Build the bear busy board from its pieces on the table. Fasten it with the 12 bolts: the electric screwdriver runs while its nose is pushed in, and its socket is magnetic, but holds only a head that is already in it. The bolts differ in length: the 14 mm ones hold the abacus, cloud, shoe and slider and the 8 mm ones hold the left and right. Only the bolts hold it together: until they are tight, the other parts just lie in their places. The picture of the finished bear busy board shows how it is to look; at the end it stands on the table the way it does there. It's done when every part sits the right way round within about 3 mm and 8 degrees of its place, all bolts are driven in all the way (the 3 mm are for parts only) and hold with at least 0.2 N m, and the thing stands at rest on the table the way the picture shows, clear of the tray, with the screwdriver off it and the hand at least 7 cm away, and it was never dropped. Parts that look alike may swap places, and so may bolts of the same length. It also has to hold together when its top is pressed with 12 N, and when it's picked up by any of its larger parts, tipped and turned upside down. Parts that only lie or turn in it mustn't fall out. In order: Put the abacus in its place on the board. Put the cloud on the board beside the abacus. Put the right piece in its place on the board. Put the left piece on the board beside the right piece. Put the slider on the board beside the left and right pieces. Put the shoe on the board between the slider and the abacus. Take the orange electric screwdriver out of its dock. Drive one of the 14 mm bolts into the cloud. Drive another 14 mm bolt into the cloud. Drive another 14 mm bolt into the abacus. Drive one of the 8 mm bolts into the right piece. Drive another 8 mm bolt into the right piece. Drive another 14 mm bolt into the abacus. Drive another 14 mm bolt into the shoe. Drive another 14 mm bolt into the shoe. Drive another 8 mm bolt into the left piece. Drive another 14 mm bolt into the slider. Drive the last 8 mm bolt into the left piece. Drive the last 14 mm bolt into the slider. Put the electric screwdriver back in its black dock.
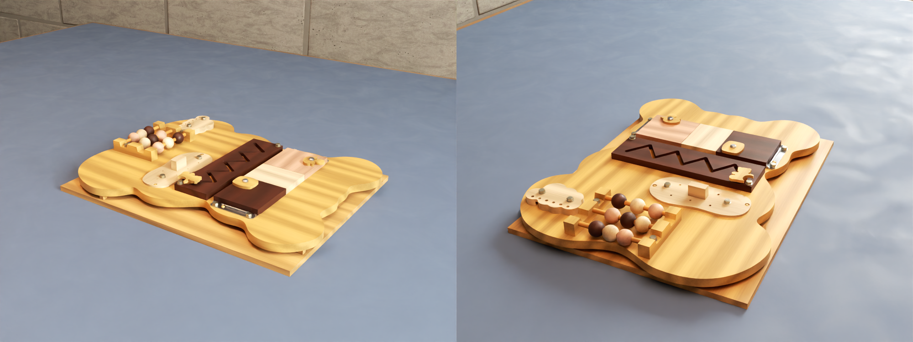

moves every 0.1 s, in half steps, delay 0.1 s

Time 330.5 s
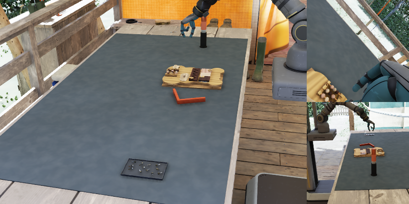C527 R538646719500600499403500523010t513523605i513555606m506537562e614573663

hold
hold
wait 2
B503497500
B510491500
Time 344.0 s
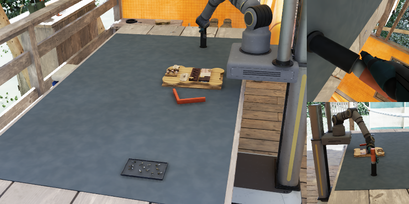C527 R583675841574543552441505580015t548586563i521606591m503621593e589597745

Ri499480495m501468494
R502502498498500500500t502497502i500490497m500482495
Ri500490497m500490497
Rt502497503i500489496m500493498
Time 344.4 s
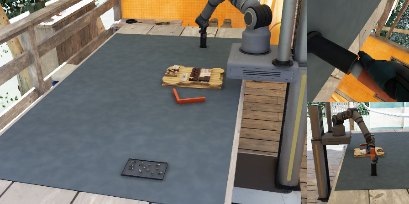C527 R583675842574544551441505581000t551584564i519576591m504574594e589597745

Rt505495503i501489495
R503502495t506494504i501489494
Rt506494504i501490493m500497498
Rt503497503i500491494m500494496
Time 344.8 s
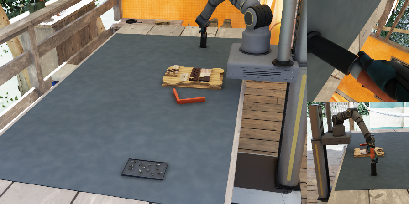C527 R583674842574544551441505581000t551583564i519570589m504567592e590597745

Rm500494496
Ri500491494m500493496
Ri500490494m500492495
R501504496i500489494m500492494
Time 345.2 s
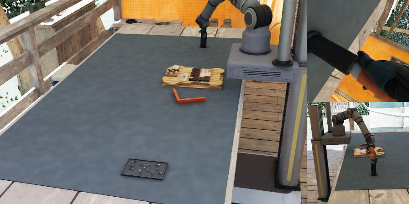C527 R583674842574544551441504581000t552583565i519568588m504560587e590597745

R500504498m500493494
R500504500i500491494m500495495
R498504502497498497500m500495495
R498504502
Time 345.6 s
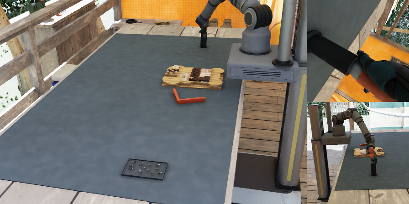C527 R583675843574544551441505581000t553582565i519563587m504553582e590598746

R498504502i500493494m500496495
R500504502i500493494m500496495
R500504502496500499500m500496495
R500504502i501493494m500496495
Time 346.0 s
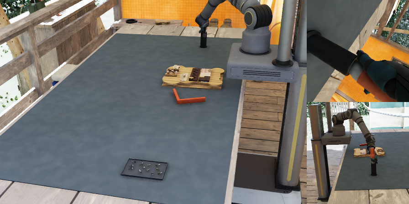C527 R583675844574544551441506580000t554582565i518561586m504550581e590599746

R500504502m500496495
R499504504498498498500i500493494m500496495
R497504503m500496495
R497504503496498499500i500493494m500496495
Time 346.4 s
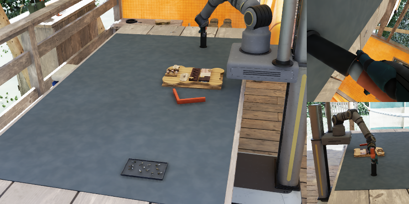C527 R582675845574545550441507581000t554582565i519559586m504548580e590600746

R499504504m500496495
R499504504i500494494m500496495
R499502504i500494494m500496494
R499502504498500498500t501498502i500494494
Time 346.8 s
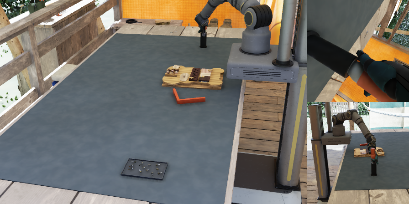C527 R582675846573546550440508580000t553582565i519556585m504545579e590601747

R499502506497500497500i500494494m500496494
R499502506i500494494
R497502505m500497494
R497502505i500495494m500497494
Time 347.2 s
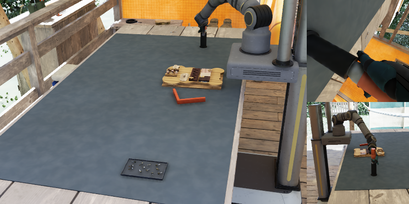C527 R582676847574546549441509580000t552582565i519552584m504542578e590602747

R496502507498498500500i500495494m500497494
R496502507i499495494m500497493
R496504507498500498500i499495494m500497493
R496502509i500495494m500497493
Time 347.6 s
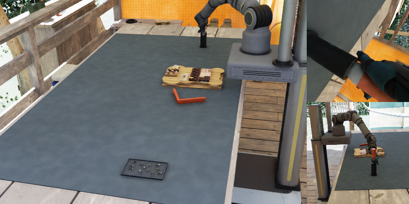C527 R582676848573547550440510579000t553582565i519549583m504540576e591603748

R496502509i501495494
R498500508496502499500i500495494m500498493
R497496505i499495493m500498492
R498490502m500498492
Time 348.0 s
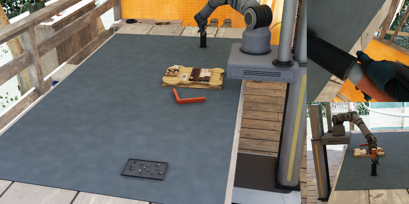C527 R581675849573546550440510579000t553582565i520545583m504537575e591605748

R498486502i499496493m500498492
R500474502i500496493
R498458502i500496493m500498492
R498442500i500496493
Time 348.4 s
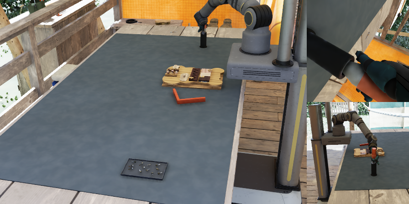C527 R581674850574546549440512579000t554581566i518543581m504534574e591604748

R498428498i500496493m500499491
R498420498i500496493m500499491
R498420498i500496492
R498420500m500499491
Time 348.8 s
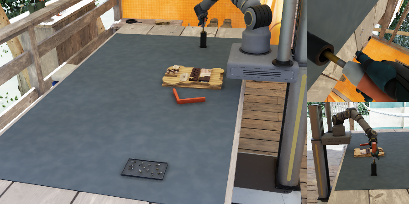C527 R581662850574546549440512579000t554581566i518541581m504533573e592596746

R500420500i500496492
R498436500m500499491
R498464498i500496492
Rm500499491
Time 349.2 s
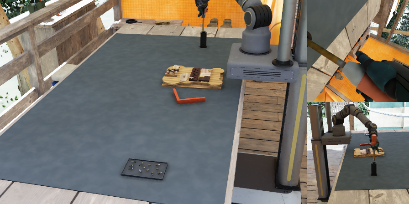C527 R581649850574546549440512579000t554581566i518540580m504532572e595589744

R500496500i500496492
Rm500499491
hold
Ri500496492
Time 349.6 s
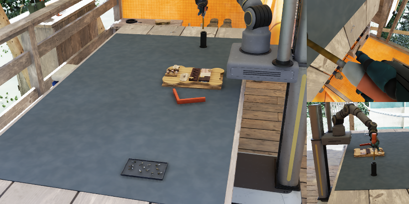C527 R581648850574547549440512579000t554581566i518539580m504530571e595588744

Rm500500491
hold
Ri500496491m500500491
hold
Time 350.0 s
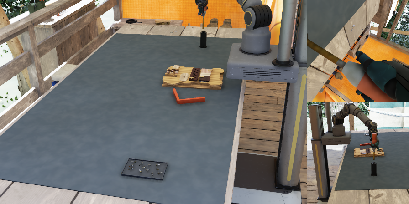C527 R581648850574546549440512579000t554581566i518538580m504530570e595588744

Rm500500491
hold
Rm500500491
hold
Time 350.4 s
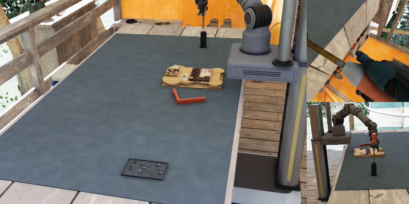C527 R581648850574546549440512579000t554581566i518537579m505529569e595588744

Rm500500490
hold
Ri500497491
hold
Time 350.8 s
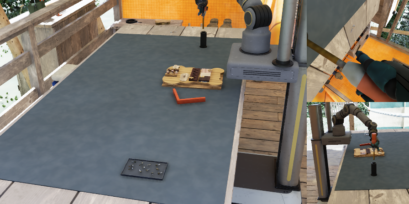C527 R581648850574546549440512579000t554581566i518536579m505528569e595588744

Ri500497491
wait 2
Ri500497491
hold
Rm500500490
hold
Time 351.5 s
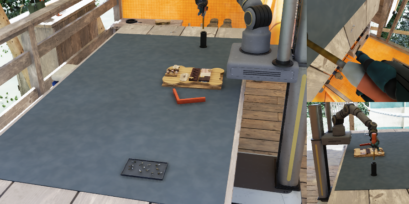C527 R581648850574546549440512579000t554581566i518536578m505528569e595588744

Ri500497491
hold
hold
Ri500497491
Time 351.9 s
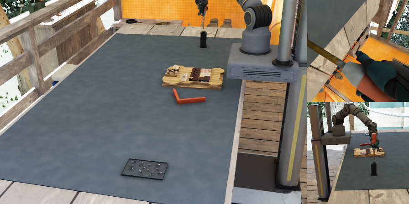C527 R581648850574546549440512579000t554581566i518535578m505527568e595588744

hold
hold
hold
hold
B500502500
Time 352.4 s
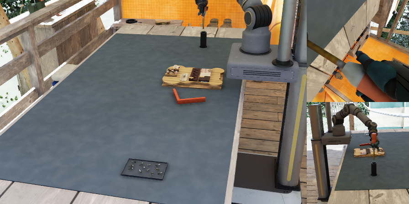C527 R581648850574546549440512579000t554581566i518535578m505527568e595588744

B501508500
B503518500
B505530500
B506540500
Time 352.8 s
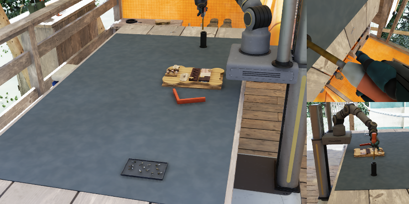C527 R579648845574547549440512579000t554581566i518535578m505527568e593588740

B507548500
B509555500
B510561500
B510565500
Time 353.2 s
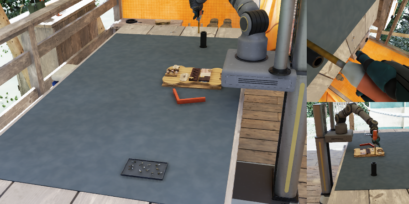C527 R570648825574547549440512579000t554581566i518535578m505527568e585588722

B510566499
B510565499
B510563500
B509559500
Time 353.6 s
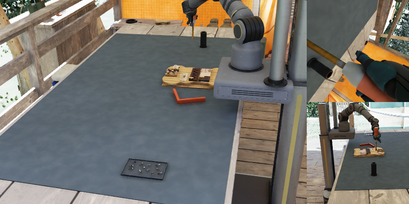C527 R559647799574546549440512579000t554581566i518535578m505527568e574588696

B508552500
R502498500500500502500 B507544500
B505535500
B504525500
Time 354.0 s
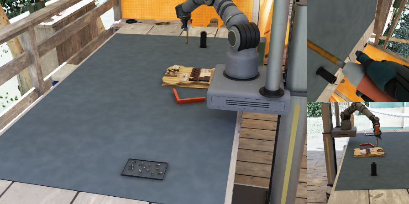C527 R550647779574547549440511579000t554581566i518535578m505527568e564588674

B502514500
Rm500501490
hold
hold
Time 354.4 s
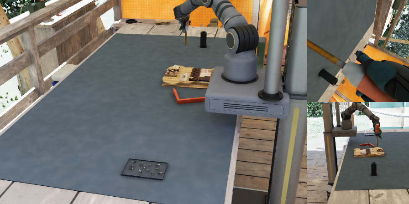C527 R548647774574547549440511579000t554581566i518535578m505527568e562588668

hold
hold
hold
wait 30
R497498493500498500500
